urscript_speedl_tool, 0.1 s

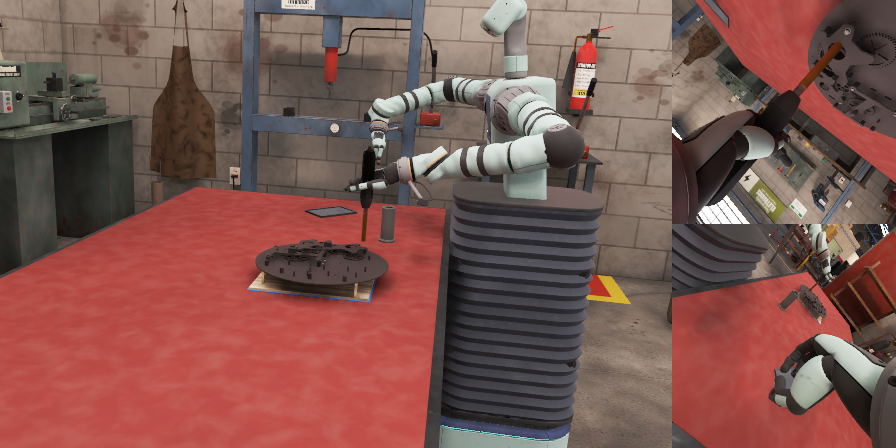R 165 349 2220, 0 100 0, -17 0 -99, 1, tips 15 29 90, 15 50 92, 6 37 62. L 52 287 1487, -86 13 -49, 46 -23 -86, 0, tips 20 -58 97, 16 -61 105, 4 -33 103. Base. Camera 501, 1 25 97, 100 -5 0

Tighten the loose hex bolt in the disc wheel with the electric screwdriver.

speedl(in_tool([0.000, 0.000, 0.000, 0.00, 0.00, 0.00]), a=5) # right
rq_move(251) # right
set_thumb([0.000, 0.000, 0.000]) # right
set_index([0.000, 0.000, 0.000]) # right
set_middle([0.000, 0.000, 0.000]) # right
speedl(in_tool([-0.061, -0.011, 0.096, -0.16, 0.06, -0.08]), a=5) # left
rq_move(255) # left
set_thumb([0.000, 0.000, 0.000]) # left
set_index([0.000, 0.000, 0.000]) # left
set_middle([0.000, 0.000, 0.000]) # left
set_base([0.000, 0.000, 0.00])
